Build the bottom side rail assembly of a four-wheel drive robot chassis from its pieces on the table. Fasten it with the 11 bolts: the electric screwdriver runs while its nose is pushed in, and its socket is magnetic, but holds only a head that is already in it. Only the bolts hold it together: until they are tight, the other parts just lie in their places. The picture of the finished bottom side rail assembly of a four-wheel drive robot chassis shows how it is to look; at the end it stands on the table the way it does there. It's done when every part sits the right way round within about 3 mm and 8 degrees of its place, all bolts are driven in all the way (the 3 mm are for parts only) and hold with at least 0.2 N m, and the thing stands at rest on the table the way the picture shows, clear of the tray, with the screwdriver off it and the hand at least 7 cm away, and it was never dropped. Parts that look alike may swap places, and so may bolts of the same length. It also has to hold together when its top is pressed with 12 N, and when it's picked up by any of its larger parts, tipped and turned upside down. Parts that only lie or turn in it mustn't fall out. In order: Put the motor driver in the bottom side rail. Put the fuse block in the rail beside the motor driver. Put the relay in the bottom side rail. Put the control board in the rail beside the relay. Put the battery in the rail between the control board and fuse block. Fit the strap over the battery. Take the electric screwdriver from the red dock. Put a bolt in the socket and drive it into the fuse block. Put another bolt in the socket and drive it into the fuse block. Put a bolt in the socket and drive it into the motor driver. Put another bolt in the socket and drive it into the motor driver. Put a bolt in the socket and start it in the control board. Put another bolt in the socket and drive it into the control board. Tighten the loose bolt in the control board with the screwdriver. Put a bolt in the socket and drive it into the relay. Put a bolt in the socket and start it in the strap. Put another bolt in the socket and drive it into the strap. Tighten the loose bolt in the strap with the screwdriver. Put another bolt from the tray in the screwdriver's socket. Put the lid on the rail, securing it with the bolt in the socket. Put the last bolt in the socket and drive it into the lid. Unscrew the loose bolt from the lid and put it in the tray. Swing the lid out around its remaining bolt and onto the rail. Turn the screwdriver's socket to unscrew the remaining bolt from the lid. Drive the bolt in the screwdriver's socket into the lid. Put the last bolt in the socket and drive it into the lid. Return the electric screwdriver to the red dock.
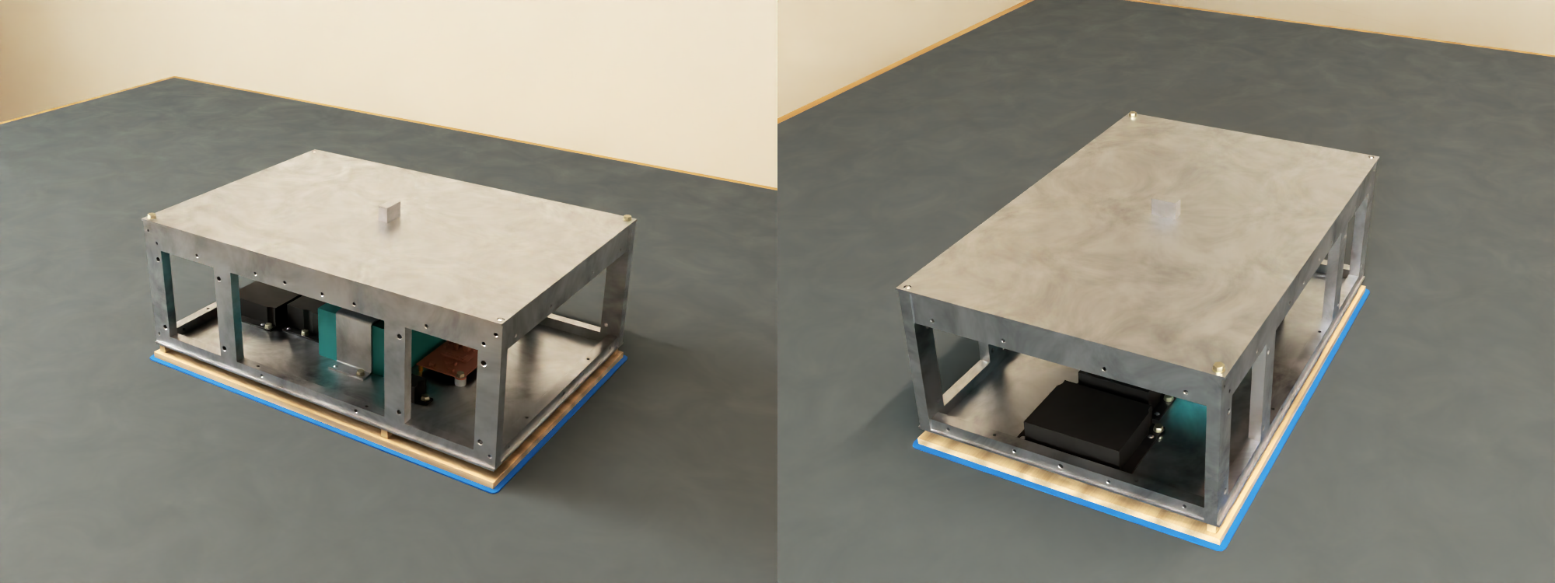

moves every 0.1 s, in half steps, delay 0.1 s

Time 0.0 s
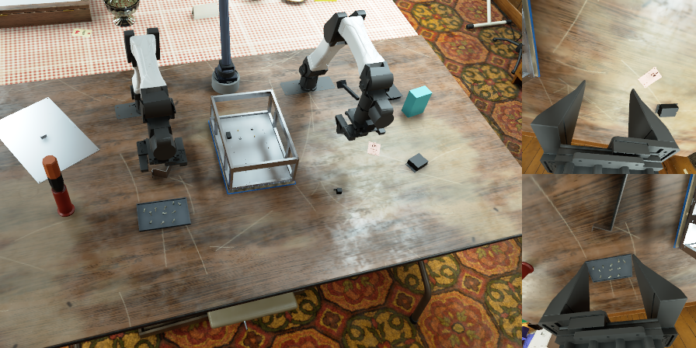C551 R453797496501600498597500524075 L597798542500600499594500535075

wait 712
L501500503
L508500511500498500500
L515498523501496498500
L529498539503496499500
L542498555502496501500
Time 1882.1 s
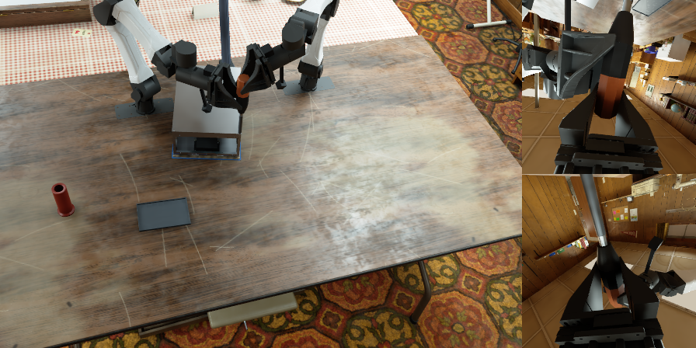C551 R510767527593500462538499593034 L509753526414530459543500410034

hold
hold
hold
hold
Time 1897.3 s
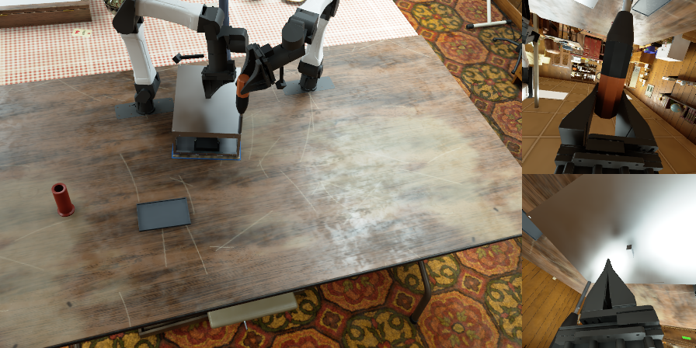C551 R483790556513594468516530594000 L509753526414530459544500410034

R502508501
R501510498
R503510499
R502510501503500499500
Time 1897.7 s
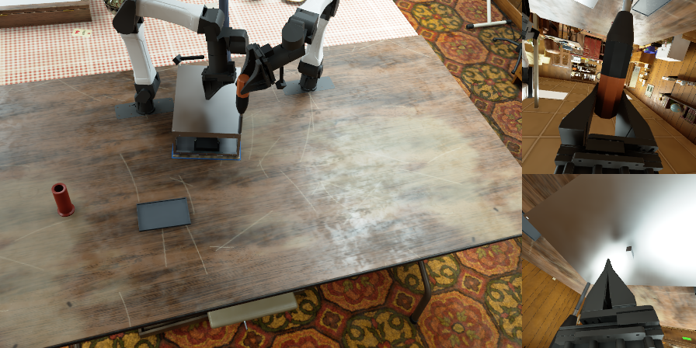C551 R484791556512594468516530594000 L509753526414530459544500410034

R500510500
R502512501
R503512499
R503510499
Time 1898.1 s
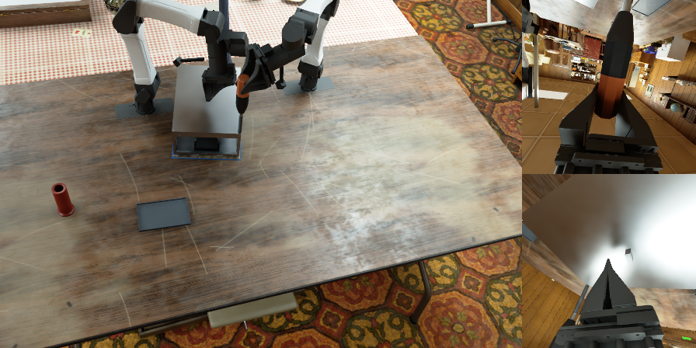C551 R484793556513594469516529594000 L509753526414530459544500410034

hold
R501506498
hold
R499506502
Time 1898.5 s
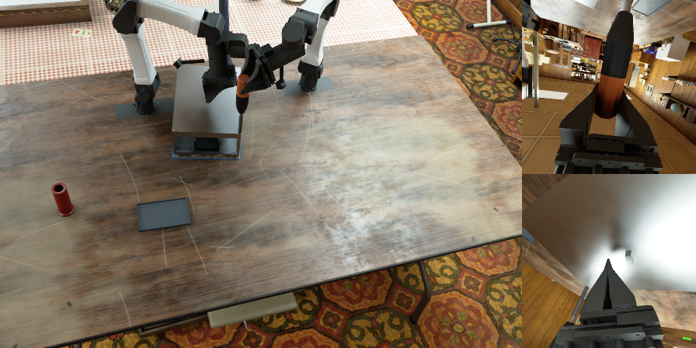C551 R484794555513594469516529594000 L509753526414530459544500410034

R500506504503500499500
R500506504504502500500
R501504507504500500500
R500506509504500500500
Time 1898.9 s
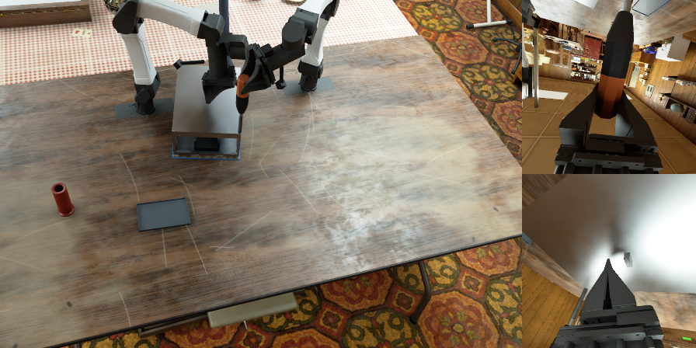C551 R484795556512595470516528595000 L509753526414530459544500410034

R500508509507500499500
R498508513509502500500
R498510517511500501500
R498512521513502502500
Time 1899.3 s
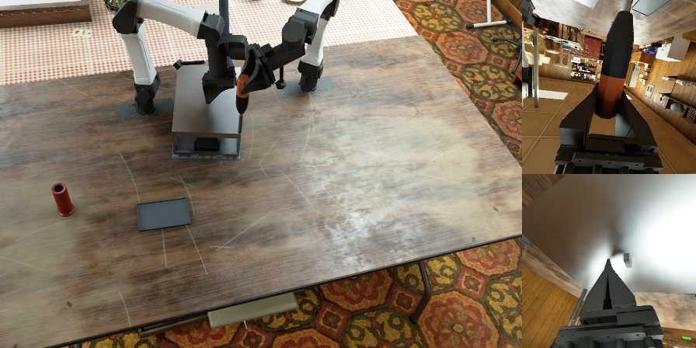C551 R484795556513595470516528595000 L509753526414530459544500410034

R496514525515502501500
R495516529517502502500
R495518533520502501500
R496520534521502502500
